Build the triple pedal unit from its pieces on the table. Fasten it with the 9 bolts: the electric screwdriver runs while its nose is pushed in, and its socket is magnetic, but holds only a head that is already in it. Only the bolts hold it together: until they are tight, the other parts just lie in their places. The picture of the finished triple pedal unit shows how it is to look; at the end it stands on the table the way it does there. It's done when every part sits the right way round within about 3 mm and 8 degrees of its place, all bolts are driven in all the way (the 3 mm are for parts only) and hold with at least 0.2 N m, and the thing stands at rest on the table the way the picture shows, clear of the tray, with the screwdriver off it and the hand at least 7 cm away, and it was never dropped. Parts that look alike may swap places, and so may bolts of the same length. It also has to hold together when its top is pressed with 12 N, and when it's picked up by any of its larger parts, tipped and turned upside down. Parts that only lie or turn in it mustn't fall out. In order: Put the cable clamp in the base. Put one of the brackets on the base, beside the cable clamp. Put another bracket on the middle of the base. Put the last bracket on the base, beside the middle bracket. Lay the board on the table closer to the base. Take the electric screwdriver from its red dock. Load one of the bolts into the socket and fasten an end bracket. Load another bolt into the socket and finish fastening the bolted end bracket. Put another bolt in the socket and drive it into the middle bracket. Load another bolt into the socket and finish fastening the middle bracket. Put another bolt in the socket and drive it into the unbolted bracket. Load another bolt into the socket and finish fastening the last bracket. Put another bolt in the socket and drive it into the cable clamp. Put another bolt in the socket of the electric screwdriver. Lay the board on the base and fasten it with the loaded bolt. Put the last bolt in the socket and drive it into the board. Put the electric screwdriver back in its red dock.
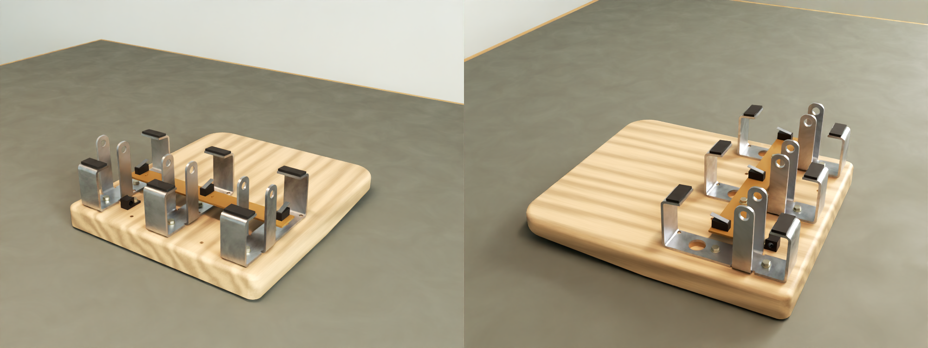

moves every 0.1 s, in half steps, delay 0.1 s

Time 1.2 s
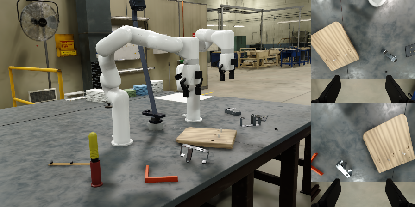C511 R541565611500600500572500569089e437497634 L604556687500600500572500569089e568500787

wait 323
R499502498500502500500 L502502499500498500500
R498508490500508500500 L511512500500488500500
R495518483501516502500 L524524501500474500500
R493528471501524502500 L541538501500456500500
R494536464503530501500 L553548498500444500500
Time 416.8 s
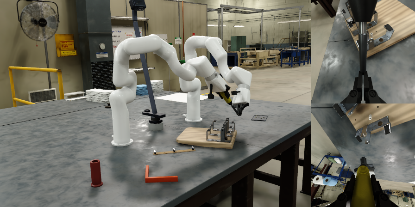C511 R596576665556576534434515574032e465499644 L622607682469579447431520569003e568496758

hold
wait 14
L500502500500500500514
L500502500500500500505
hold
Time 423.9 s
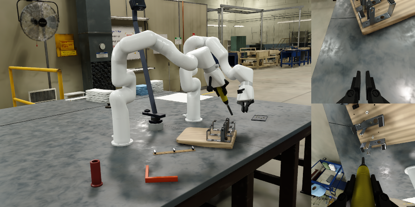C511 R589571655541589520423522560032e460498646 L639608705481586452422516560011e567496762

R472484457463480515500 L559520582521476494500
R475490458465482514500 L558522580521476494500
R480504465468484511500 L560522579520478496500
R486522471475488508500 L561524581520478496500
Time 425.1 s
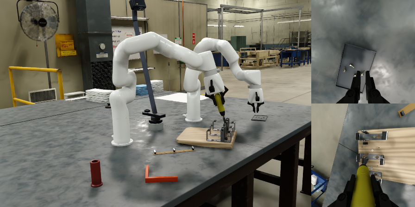C511 R583582642526596490410528534032e464499644 L675623758501600491402503518011e589501756

R503510497 L529512545512488502500
R502506499 L520506524506494500500
hold
R503498501
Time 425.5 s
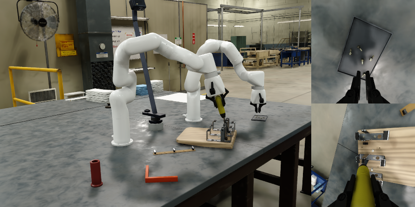C511 R584585641526596490410528534032e465499643 L682625768500600499400500508011e596504756

L499500498
R500498500
hold
hold
hold
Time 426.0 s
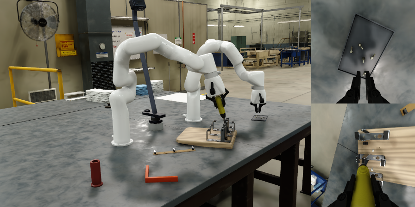C511 R584585641526596490410528534032e466499643 L682625768500600499400500508011e596504756

hold
hold
hold
hold
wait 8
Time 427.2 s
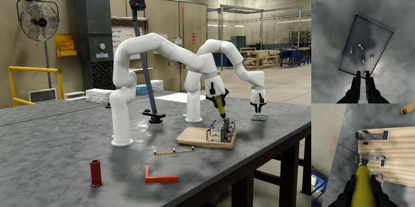C511 R584585641526596490410528534032e466499643 L682625768500600499400501508011e596504756

hold
hold
hold
hold
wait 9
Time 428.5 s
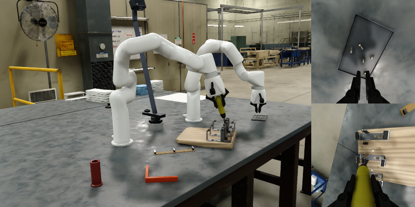C511 R584585641526596490410528534032e466499643 L682625768500600499400501508011e596504756

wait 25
R500500500 L499502498
R499504496 L500506494
R498508494 L498514490500502500500
R500508494 L499520486500504500500
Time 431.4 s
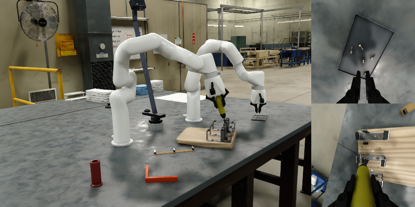C511 R584585641526596490410528534032e466499643 L682626768501600499400501508011e596504756

R501504497 L499524487
R500504500 L499524492501502502500
L499518498
R501502502 L501512497
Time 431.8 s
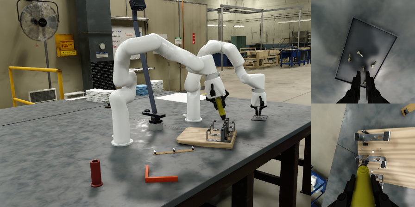C511 R584587640526596490410528534032e466499643 L682631765500600499401500510011e599506755

L499508498
R498502501 L500506500
R494502502 L501506502499500498489
R493504503
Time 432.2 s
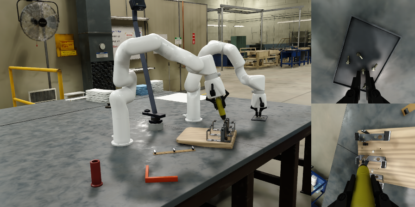C511 R584587641526596490410528534032e466499643 L682632765500600500401500510011e600507754

R495502504
R496502501
R501502497502500506500
R512496491502500510500
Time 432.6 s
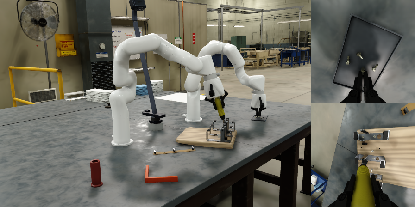C511 R583587641527596490410529533032e465499643 L682633765500600499401501510003e600507754

R522494491504500516500
R528494489506500519500
R532494487506500521500
R533494487508502520500
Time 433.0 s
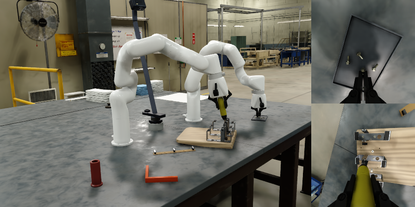C511 R587587640518598494408519534032e473502640 L682633765501600499401501510003e600507754

R530496488507502519500
R522498491505500513500
R513498495501500508500
R506498498
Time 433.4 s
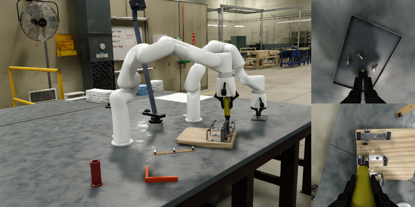C511 R593587637504600499406504535032e484509635 L682633765500600499401501510003e600507754

hold
R500498500498500501500
hold
hold
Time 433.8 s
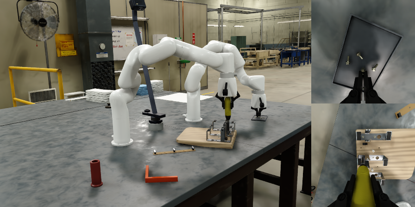C511 R594587637503600499406503535032e486510635 L682633765500600499401500510003e600507754

hold
R499498498
hold
hold
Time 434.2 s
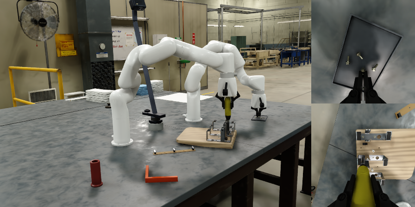C511 R594587637503600499406503535032e486510635 L682633765500600499401500510003e600507754

hold
hold
hold
hold
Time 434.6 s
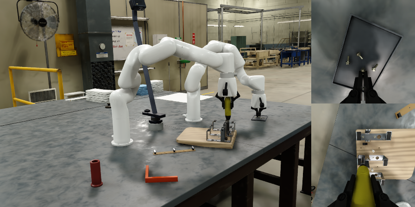C511 R594587637503600499406503535032e486510635 L682633765500600499401501510003e600507754

hold
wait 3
L498494501
R501502497 L498478501
R501504497 L494462490498502501500
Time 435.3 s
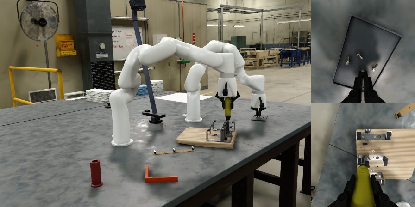C511 R594587637503600499406503535032e486510635 L682633765500600499401500510003e600507754

R499506498 L480456465492506501500
R499508498 L459462441488510503500
R499510498 L447472426484514504500
R499512498 L440478414481516506500
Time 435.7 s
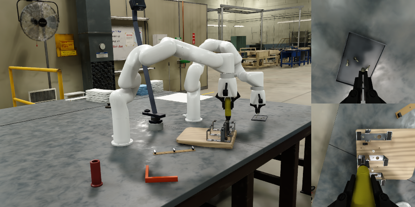C511 R594587637503600500406503535032e486511635 L677625759500600495401500514003e592502756

R499512498 L435486414481516506500
R499514498 L436484411480516504500
L437484413481516506500
R499514498 L438484411480516508500
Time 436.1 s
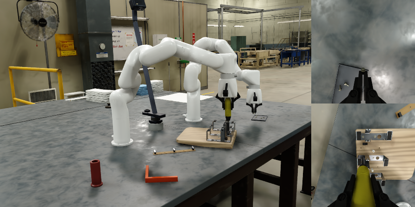C511 R594588637502600500406502535032e487511635 L666621743496599483403500524003e582498758

R499514498 L439484412480516508500
R499516498 L440484414481516507500
L437484413481518507500
L436484416482516509500
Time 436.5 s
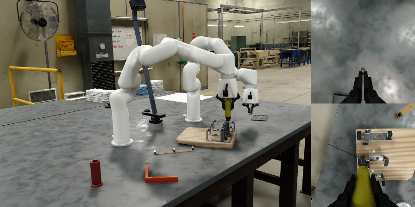C511 R594588637502600500406502535032e487511635 L652617722488594469407500537003e575497758

R499516498 L437484418480516510500
L437484413480516510500
L441484412480516510500
L442486415483516511500
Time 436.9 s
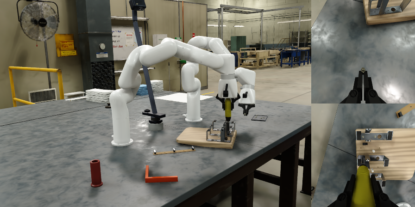C511 R594588637502600500406502535032e487511635 L638614704478588459412500548003e572496758

R497516497 L447488426485514510500
L453490437486512508500
L464492454490508506500
R499516498 L477494470493506505500
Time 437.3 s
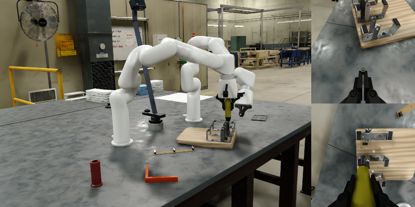C511 R594589637502600500406502535032e487511635 L627611688467582452418500557003e572497756

hold
hold
hold
L500500500
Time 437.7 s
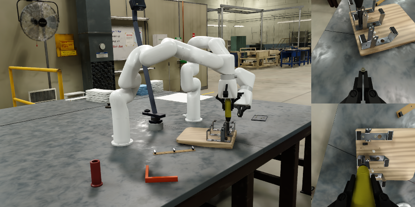C511 R594589637502600500406502535032e487511635 L624610684464579451419500559003e573497755

hold
hold
hold
hold
